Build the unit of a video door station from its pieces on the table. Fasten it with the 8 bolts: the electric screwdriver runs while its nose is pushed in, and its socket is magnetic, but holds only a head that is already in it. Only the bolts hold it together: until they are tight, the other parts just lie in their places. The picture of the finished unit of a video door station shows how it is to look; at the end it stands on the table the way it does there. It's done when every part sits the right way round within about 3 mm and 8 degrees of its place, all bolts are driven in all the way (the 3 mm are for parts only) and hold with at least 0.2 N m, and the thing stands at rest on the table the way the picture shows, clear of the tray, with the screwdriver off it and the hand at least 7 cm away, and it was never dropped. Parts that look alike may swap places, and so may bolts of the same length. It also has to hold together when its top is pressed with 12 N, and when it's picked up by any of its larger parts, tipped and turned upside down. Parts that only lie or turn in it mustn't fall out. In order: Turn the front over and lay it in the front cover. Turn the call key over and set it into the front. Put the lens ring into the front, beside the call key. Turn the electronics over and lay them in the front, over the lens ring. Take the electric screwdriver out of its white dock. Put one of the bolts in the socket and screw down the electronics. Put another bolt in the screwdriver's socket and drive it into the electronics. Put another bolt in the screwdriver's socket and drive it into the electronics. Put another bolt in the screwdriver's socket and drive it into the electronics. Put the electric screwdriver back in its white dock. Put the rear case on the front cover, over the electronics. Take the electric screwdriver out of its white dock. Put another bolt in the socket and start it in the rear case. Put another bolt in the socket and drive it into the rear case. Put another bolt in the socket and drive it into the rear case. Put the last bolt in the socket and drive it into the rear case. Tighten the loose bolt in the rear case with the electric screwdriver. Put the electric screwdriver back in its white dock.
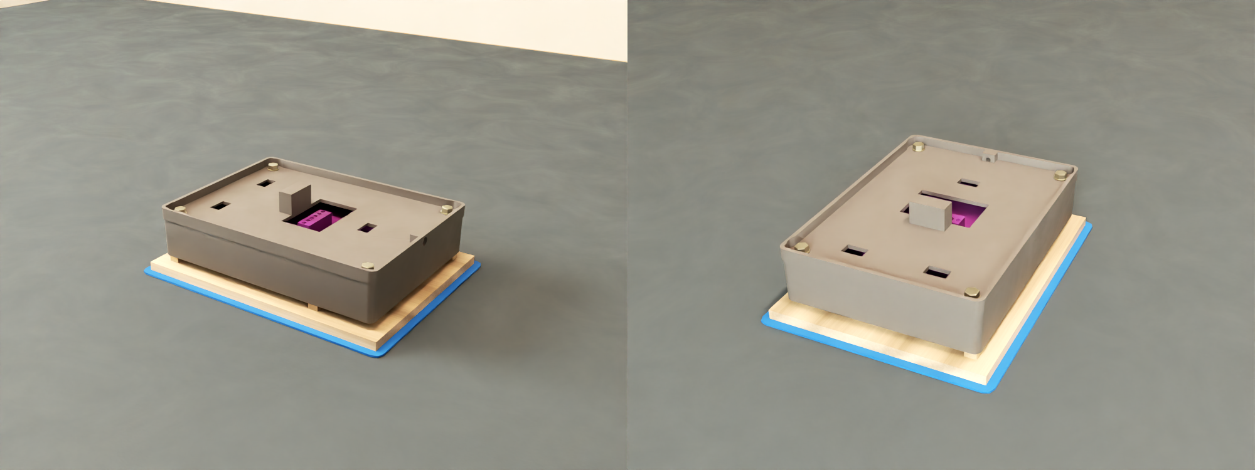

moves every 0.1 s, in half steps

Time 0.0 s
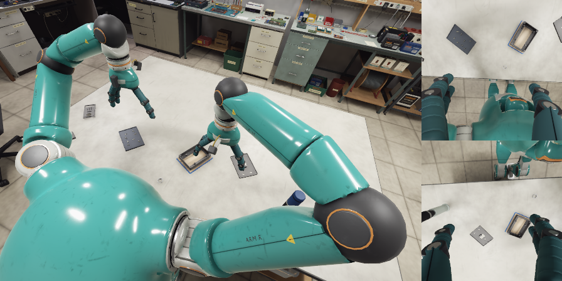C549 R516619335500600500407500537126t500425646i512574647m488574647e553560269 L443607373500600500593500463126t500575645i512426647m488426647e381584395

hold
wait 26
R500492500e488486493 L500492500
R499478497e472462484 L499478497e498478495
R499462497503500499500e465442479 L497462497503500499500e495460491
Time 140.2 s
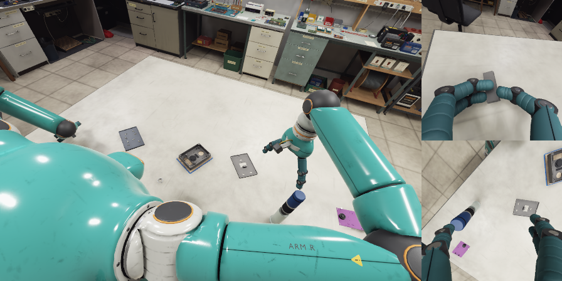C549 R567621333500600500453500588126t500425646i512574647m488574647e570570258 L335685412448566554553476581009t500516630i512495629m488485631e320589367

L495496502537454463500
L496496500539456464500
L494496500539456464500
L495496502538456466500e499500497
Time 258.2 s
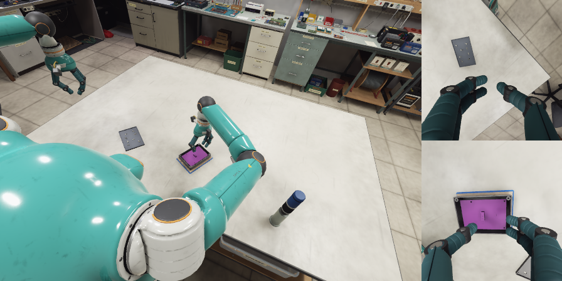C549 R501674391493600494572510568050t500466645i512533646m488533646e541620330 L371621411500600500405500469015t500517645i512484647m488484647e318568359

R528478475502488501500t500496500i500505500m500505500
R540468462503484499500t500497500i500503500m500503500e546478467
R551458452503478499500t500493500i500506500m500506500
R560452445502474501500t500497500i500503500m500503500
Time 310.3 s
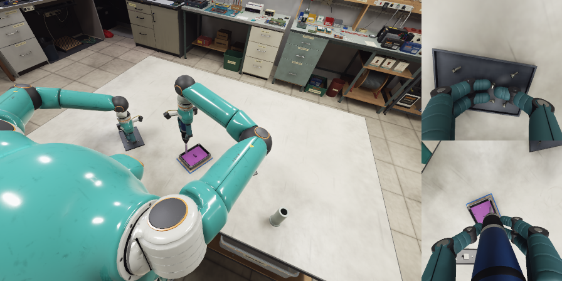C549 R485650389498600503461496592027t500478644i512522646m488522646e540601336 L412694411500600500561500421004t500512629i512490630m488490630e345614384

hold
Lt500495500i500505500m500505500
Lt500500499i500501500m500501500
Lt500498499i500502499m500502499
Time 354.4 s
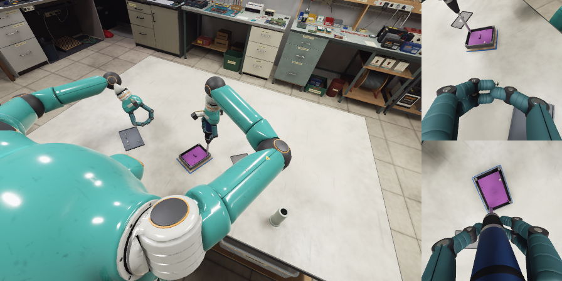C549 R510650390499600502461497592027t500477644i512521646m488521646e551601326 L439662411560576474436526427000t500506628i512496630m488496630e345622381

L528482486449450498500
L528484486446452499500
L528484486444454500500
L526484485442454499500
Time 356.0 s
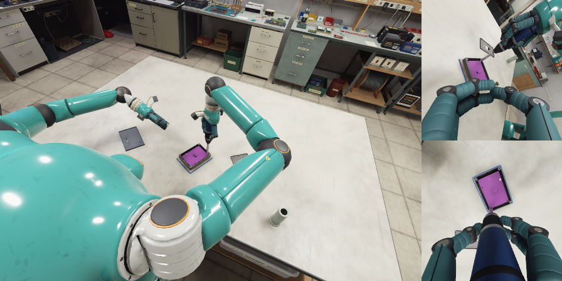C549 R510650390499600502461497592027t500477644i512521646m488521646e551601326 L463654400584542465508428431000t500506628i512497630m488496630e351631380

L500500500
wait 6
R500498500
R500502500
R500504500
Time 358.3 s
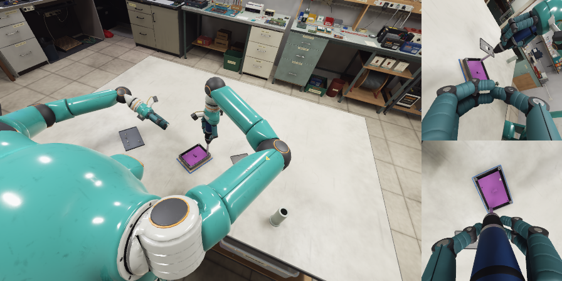C549 R510650390499600502461497592027t500477644i512521646m488521646e551601326 L463654400584542466508428431000t500506628i512497630m488496630e351631380

R500494500
hold
hold
hold
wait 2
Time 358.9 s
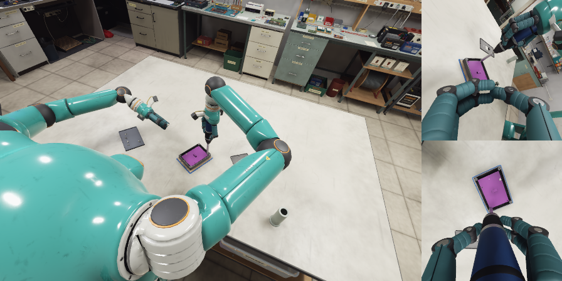C549 R510650390499600502461497592027t500477644i512521646m488521646e551601326 L463654400584542466508428431000t500506628i512497630m488496630e351630380

hold
hold
hold
hold
hold
hold
R499498497
hold
hold
hold
hold
R500498500
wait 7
R500500500
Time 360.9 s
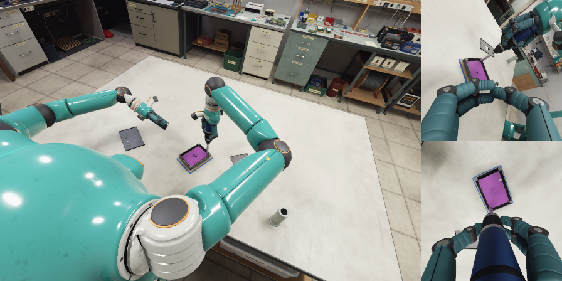C549 R510650390499600502461497592027t500477644i512521646m488521646e551601326 L463654400584542466508428431000t500506628i512497630m488496630e351631380

R500502500
R500504500e500496500
hold
hold
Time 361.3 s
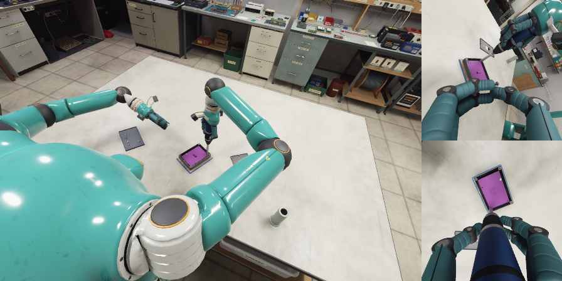C549 R510651390499600502461497592027t500477644i512521646m488521646e551601326 L463654400584542466508428431000t500506628i512497630m488496630e351630380

hold
hold
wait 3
R500502500
R500508500
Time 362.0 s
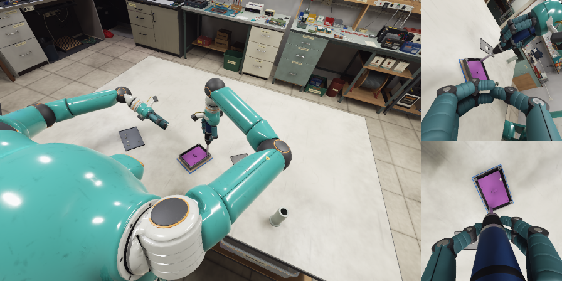C549 R510651390499600502461497592027t500477644i512521646m488521646e551601326 L463654400584542466508428431000t500506628i512497630m488496630e351630380

R500514500
R500516500
hold
R501510498
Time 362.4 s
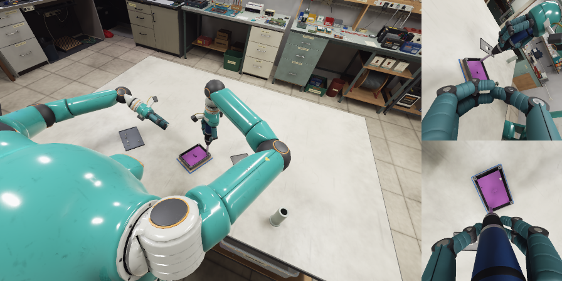C549 R510653390499600502461497592027t500478644i512521646m488521646e551602326 L463654399584542466508428431000t500506628i512497630m488496630e351630380

hold
hold
Re498514499
hold
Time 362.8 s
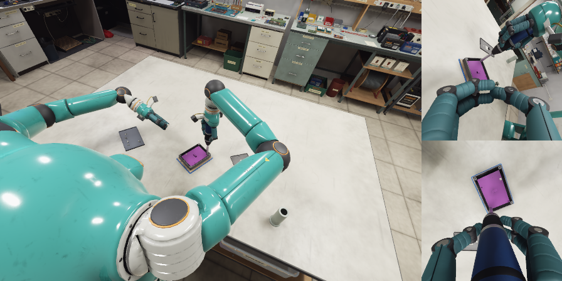C549 R510653390498600502461497592027t500478644i512521646m488521646e551603326 L463654399584542466508428431000t500506628i512497630m488496630e351631380

hold
hold
hold
hold
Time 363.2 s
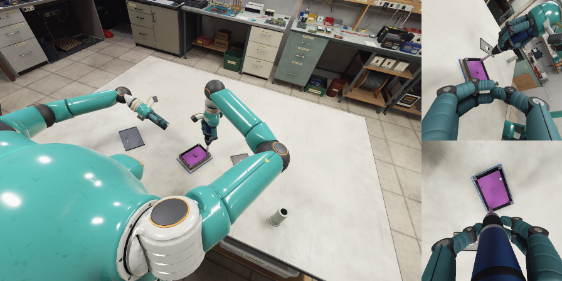C549 R510653390499600503461497592027t500478644i512521646m488521646e551603326 L463654399584542466508428431000t500506628i512497630m488496630e351631380

hold
hold
hold
R500508500
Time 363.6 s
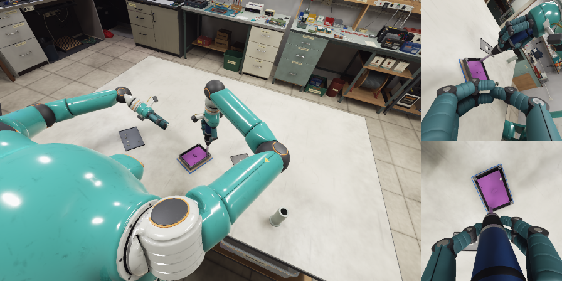C549 R510653390499600503461497592027t500478644i512521646m488521646e551603326 L463654399584542466508428431000t500506628i512497630m488496630e351630380

hold
hold
hold
hold
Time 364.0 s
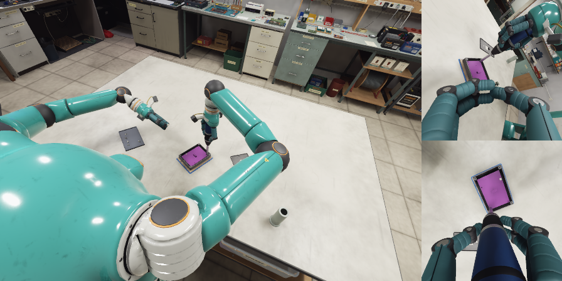C549 R510653390499600502461497592027t500478644i512521646m488521646e551603326 L463654399584542466508428431000t500506628i512497630m488496630e351630380

hold
hold
hold
R501508498
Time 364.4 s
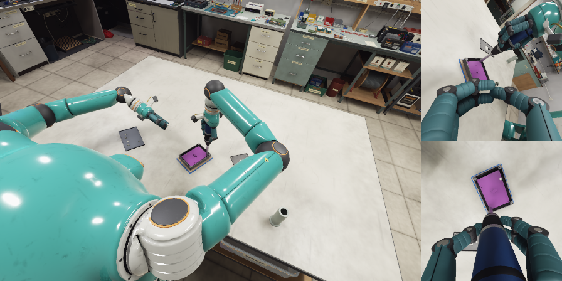C549 R510653390499600502461497592027t500478644i512521646m488521646e551603326 L463654400584542466508428431000t500506628i512497630m488496630e351630380

hold
hold
hold
hold
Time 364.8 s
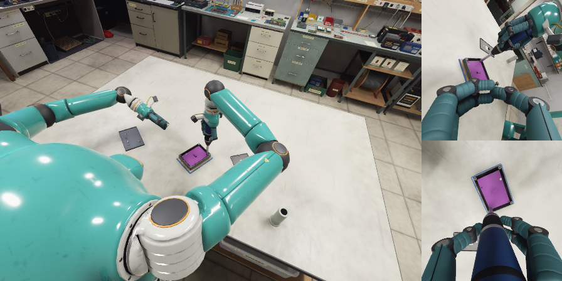C549 R510653390499600502461497592027t500478644i512521646m488521646e551603326 L463654400584542466508428431000t500506628i512497630m488496630e351630380

hold
R501508498
hold
Ri500476490m500475490
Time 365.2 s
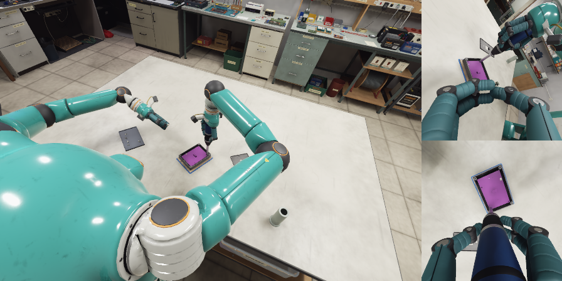C549 R510653390499600503460497592027t500478644i512521646m488522646e551603326 L463654400584542466508428431000t500506628i512497630m488496630e351630380

R500508500
hold
hold
hold
hold
hold
hold
hold
hold
hold
hold
hold
hold
hold
hold
hold
hold
R501508498
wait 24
R500506500
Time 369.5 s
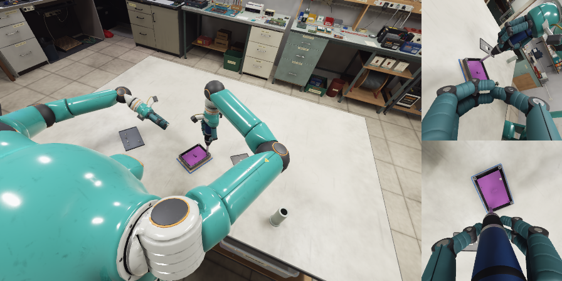C549 R510653390499600503461497592027t500478644i512521646m488522646e551604326 L463654400584542466508428431000t500506628i512497630m488496630e351630380

R500496500
R498480499499498502500
R491462501502494505500
R481438505506492511500
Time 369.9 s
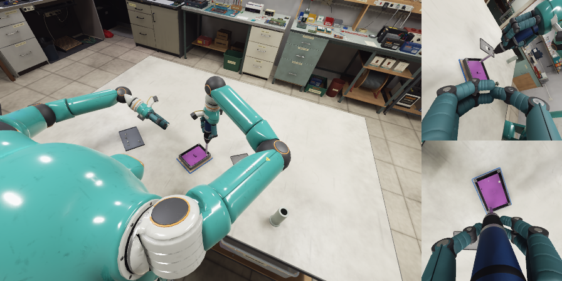C549 R509647390496600504458495591027t500477644i512521646m488522646e551602326 L463654400584542466508428431000t500506628i512497630m488496630e351630380

R470428505508486516500
R461426505510480522500
R454424507513478525500
R449426509516476528500
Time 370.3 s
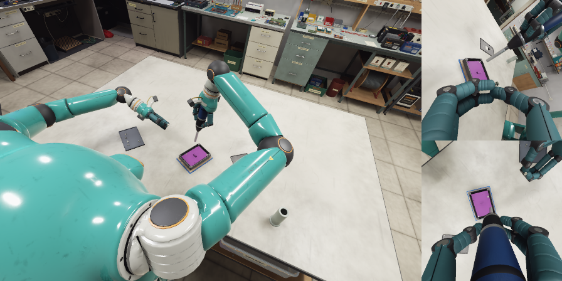C549 R499631392478597511448479583027t500477644i512521646m488521646e552598327 L463654400584542466508428431000t500506628i512497630m488496630e351630380

R448430511517476527500
R448438511516478524500
R450450511514484519500
R453466513510488513500
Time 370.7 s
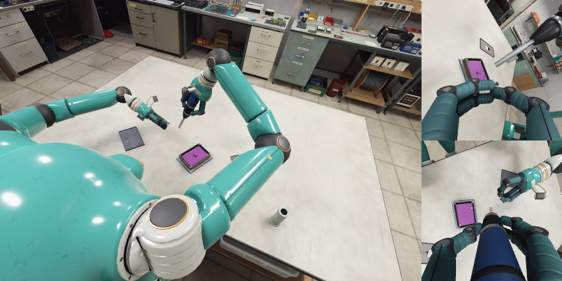C549 R488619394461591517441462571027t500477644i512521646m488521646e550597328 L463654400584542466508428431000t500506628i512497630m488496630e351630380

R462478512506494507500
R469488511503498503500
R479494509
R487498505
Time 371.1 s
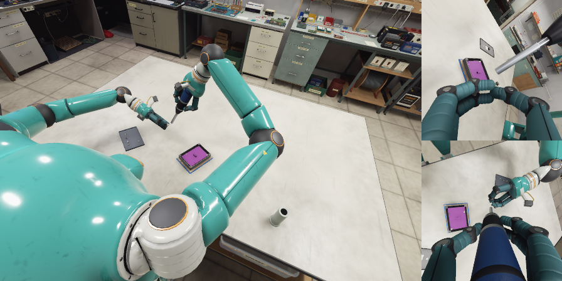C549 R482617397459589518441459569027t500477644i512521646m488521646e546597332 L463654400584542466508428431000t500506628i512497630m488496630e351630380

hold
R498500499
hold
hold
R500498500
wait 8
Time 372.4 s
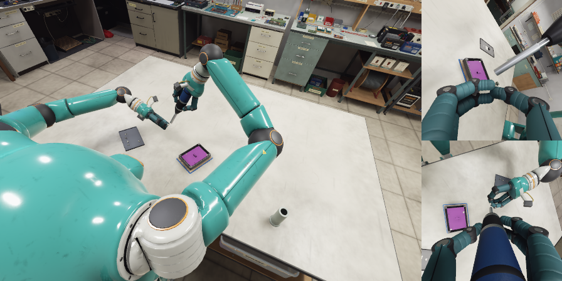C549 R481617397459589518441459569027t500477644i512521646m488521646e546597332 L463654400584542466508428431000t500506628i512497630m488496630e351630380

L500500500499500497500
R495498496 L499502502495500487500
R492496494 L497504501490500476500
R486496492 L498504499488500471500
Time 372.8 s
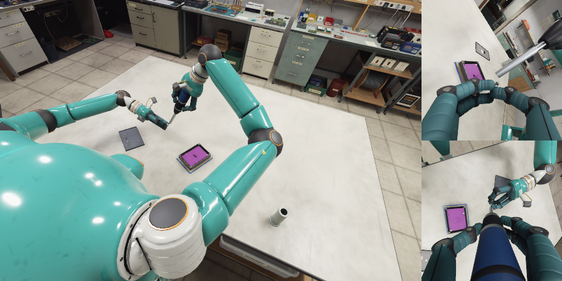C549 R480617396459589518441459569027t500477644i512521646m488521646e546597333 L463654400588530464499425434000t500506628i512497630m488496630e351635377

R484496491 L498502499487500469500
R486496492 L500504500487500469500
R491496496 L500504500490500476500
R496496498 L500500500495500487500
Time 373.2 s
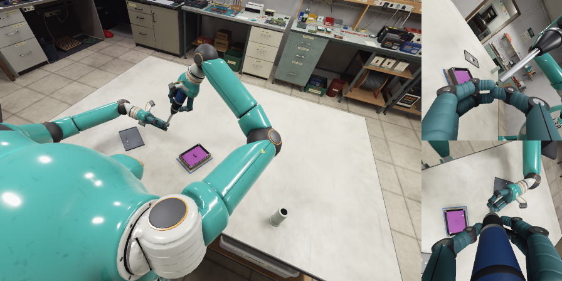C549 R477617395459589518441459569027t500477644i512521646m488521646e545597333 L463654400592510462484421441000t500506628i512497630m488496630e355645371

hold
hold
hold
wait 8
Re503492499
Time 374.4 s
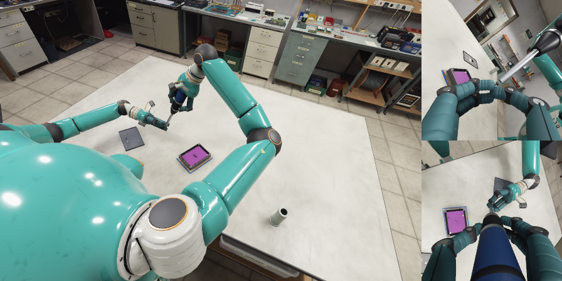C549 R477617395459589518441459569027t500477644i512521646m488521646e545597333 L463654400592509462483421441000t500506628i512497630m488496630e355646370

R500500500
R499500502
R499502502
R500502500 L500500500503500503500
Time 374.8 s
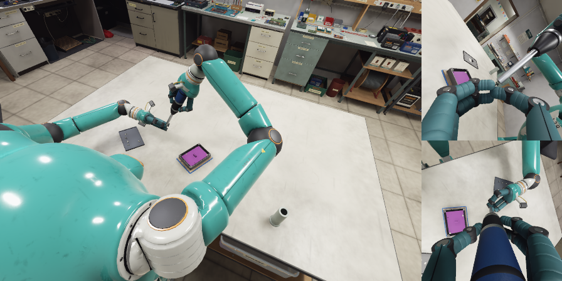C549 R477617395459589518441459569027t500477644i512521646m488521646e545596333 L463654400592509462483421441000t500506628i512497630m488496630e355646370

L500498500507500514500
L500496500510500524500
L500494500512500529500
Rm500475489 L501496498511500531500
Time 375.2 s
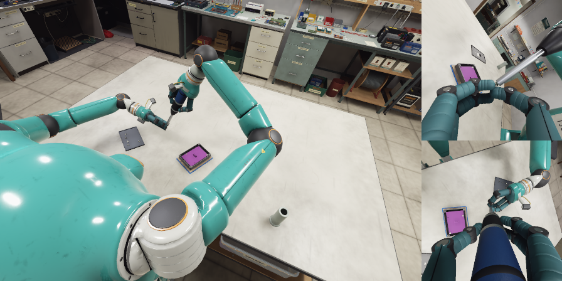C549 R477618395459589518441459569027t500477644i512521646m488521646e545596333 L463654400589528463497424435000t500506628i512497630m488496630e352639375

L501496498512500529500
R500498500495508502500 L500496500510500524500
R498498499484534506500 L500496500505500515500
R499500497476558510500 L501498498502500505500
